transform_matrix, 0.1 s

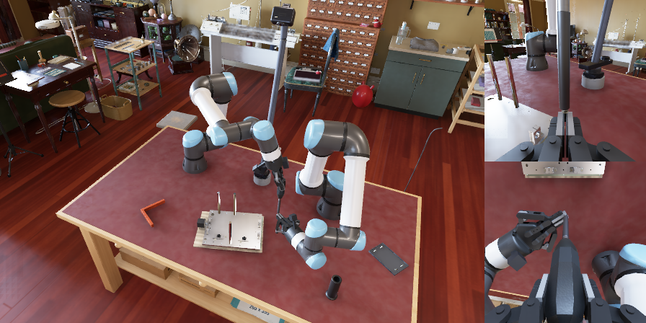R 344 211 334, -11 32 -94, -94 -34 -1, 32. L 357 231 135, -64 -76 -12, -76 64 -1, 1. Camera 1371 488 1252, -72 -33 -61, -42 91 2
right matrix: 0.318 -0.942 -0.109 0.344 -0.886 -0.336 0.320 0.211 -0.338 -0.005 -0.941 0.334; gripper: 0.032
left matrix: -0.083 -0.765 -0.639 0.357 -0.089 0.644 -0.760 0.231 0.993 -0.006 -0.121 0.135; gripper: 0.001

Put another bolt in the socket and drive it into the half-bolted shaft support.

right matrix: 0.318 -0.942 -0.108 0.344 -0.886 -0.336 0.320 0.211 -0.337 -0.006 -0.941 0.334; gripper: 0.022
left matrix: -0.082 -0.764 -0.640 0.357 -0.089 0.645 -0.759 0.231 0.993 -0.006 -0.121 0.139; gripper: 0.000
